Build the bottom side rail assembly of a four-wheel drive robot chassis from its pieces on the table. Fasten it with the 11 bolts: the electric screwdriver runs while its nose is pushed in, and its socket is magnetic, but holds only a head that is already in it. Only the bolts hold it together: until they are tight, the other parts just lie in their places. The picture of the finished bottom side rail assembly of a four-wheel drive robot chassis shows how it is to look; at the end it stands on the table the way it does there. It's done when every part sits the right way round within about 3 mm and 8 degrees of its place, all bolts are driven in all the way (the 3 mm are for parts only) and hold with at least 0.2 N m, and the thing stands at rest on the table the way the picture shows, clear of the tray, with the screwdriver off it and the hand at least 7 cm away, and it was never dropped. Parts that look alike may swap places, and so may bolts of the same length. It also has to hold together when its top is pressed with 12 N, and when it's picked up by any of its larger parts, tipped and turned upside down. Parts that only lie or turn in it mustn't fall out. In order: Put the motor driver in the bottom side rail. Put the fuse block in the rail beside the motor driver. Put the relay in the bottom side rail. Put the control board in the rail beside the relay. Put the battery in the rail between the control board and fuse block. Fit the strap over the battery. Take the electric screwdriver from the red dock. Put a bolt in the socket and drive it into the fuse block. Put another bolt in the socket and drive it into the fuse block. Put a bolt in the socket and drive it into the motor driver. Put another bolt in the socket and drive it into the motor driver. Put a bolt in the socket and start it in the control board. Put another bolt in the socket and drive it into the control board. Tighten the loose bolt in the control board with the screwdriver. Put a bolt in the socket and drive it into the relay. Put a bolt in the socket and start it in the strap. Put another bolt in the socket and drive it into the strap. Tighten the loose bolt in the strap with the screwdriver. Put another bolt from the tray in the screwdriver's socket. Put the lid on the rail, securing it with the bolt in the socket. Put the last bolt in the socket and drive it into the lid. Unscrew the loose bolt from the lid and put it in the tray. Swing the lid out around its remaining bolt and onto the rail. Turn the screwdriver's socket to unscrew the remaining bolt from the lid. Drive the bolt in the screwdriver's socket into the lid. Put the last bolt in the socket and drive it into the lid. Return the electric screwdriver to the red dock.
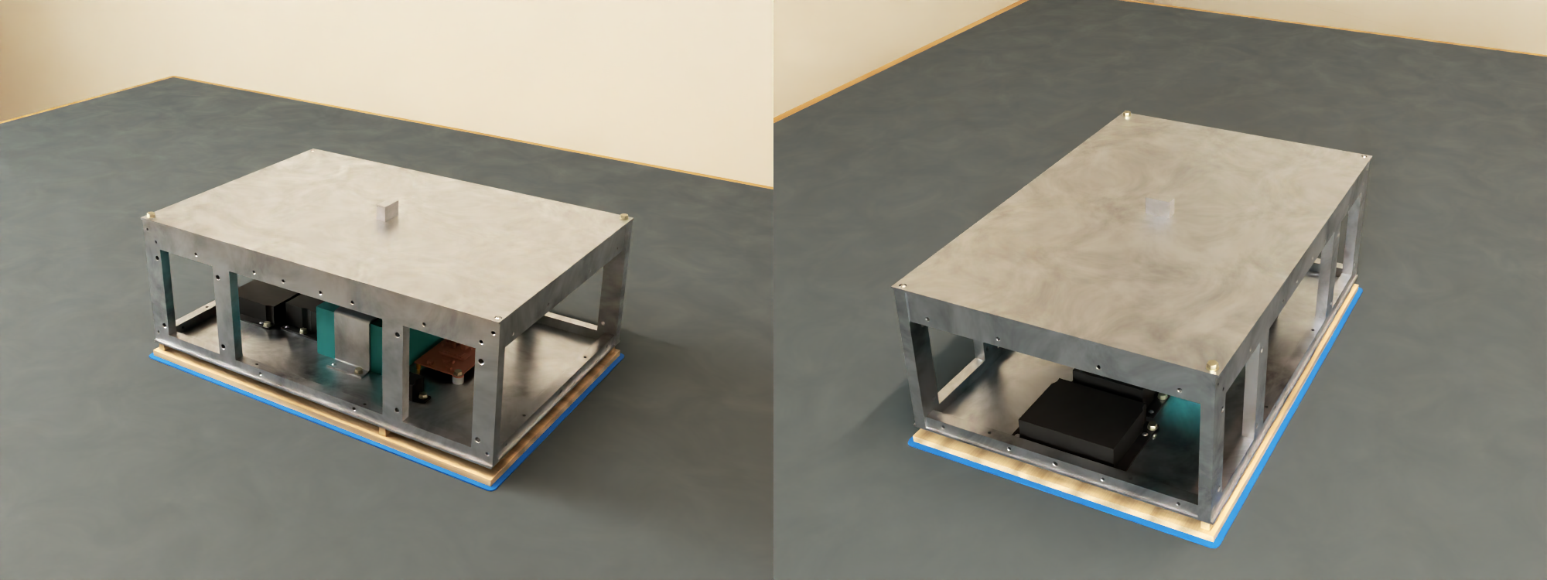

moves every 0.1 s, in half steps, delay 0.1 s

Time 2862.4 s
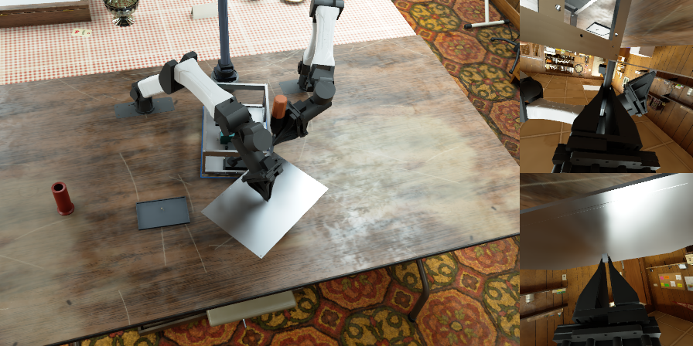C551 R531794464555568451565502576007 L537788509422524442560501420011

L499496497497486501500
L500494496497484501500
L499494497497484501500
L499494497497484501500
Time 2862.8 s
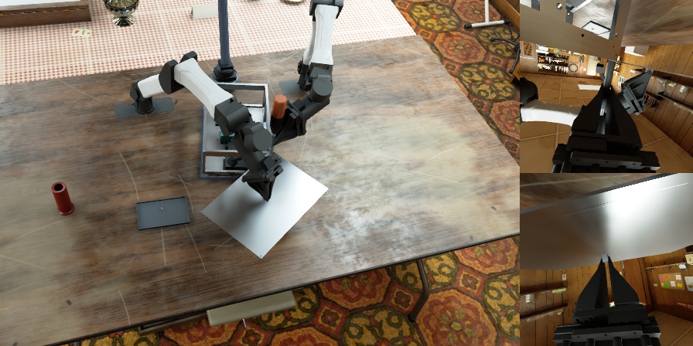C551 R531794464555568451565502576007 L537788509426524437565501424011

L501494498497484501500
L499494497497484501500
L499494497499484502500
L499494497499482502500
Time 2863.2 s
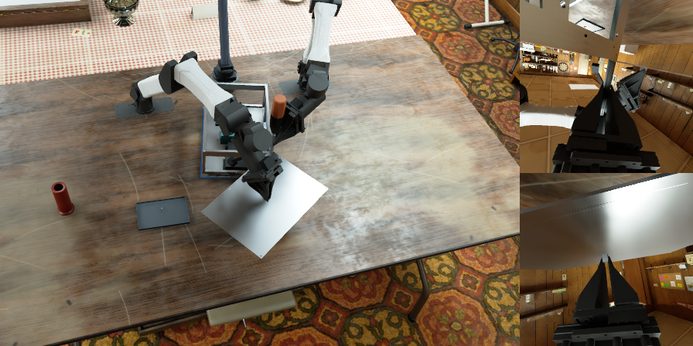C551 R531794464555568451565502576007 L537788510433524429573501431011

L499494497497486501500
hold
L499496497
hold
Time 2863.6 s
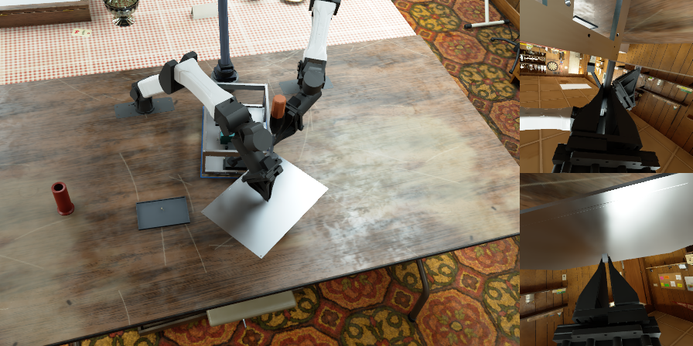C551 R531794464555568451565502576007 L537788510440525424578500438011

hold
hold
hold
hold
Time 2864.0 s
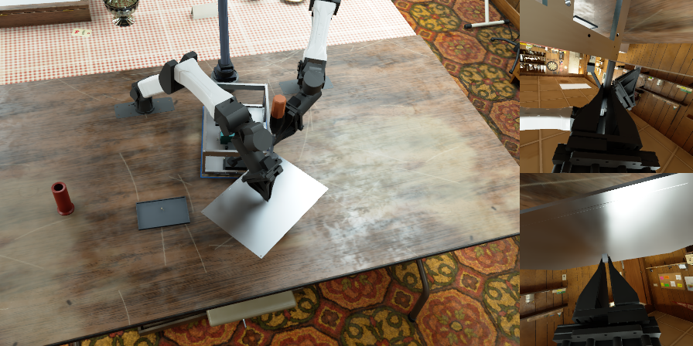C551 R531794464555568451565502576007 L537788510440524424578500438010

hold
hold
hold
hold
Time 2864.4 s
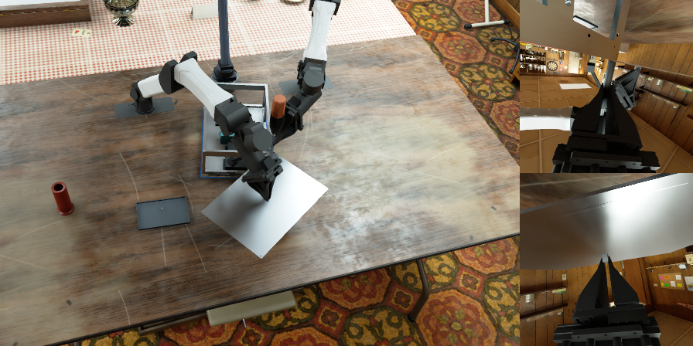C551 R531794464555568451565502576007 L537788510440524424578501438010

hold
hold
hold
hold
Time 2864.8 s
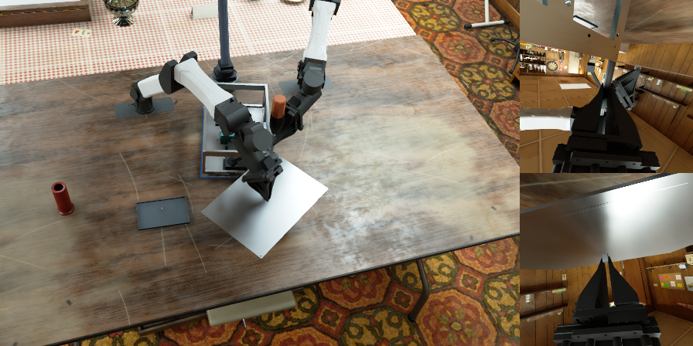C551 R531794464555568451565502576007 L537788510440524424578501438010

hold
hold
hold
hold
